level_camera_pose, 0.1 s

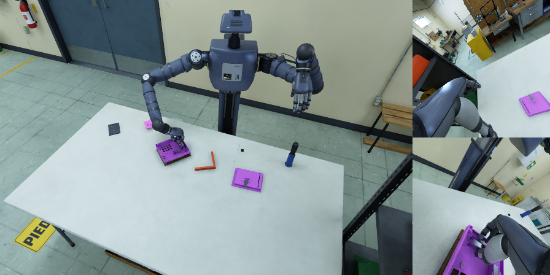R -185 1222 1176, 9 100 -3, 90 -7 44, 8, tips 15 30 124, 15 63 125, 6 44 74, -10 40 66, -21 39 59. L 403 725 938, 0 100 0, 10 0 100, 96, tips 15 12 123, 21 -106 124, 4 -106 125, -13 -107 122, -28 -104 102. Base. Camera 2042, 0 71 70, 100 0 0
R454805544509600497590493544008t500500500i500500500m500500500r500500500l500500500 L601681484500600500510500600096t500500500i500500500m500500500r500500500l500500500 B500500500

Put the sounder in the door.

R454802544509600497590493544008t500501500i499500500
